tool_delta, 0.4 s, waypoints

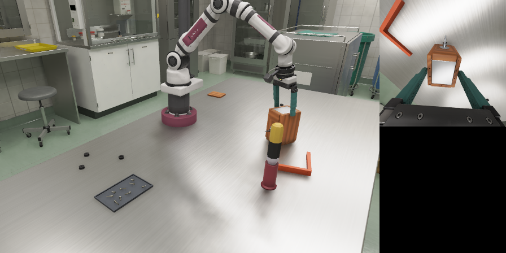R 370 388 980, 16 99 7, -40 0 92, 80. Camera 530, 0 43 90, 100 0 0

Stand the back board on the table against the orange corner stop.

R502500510500500500500
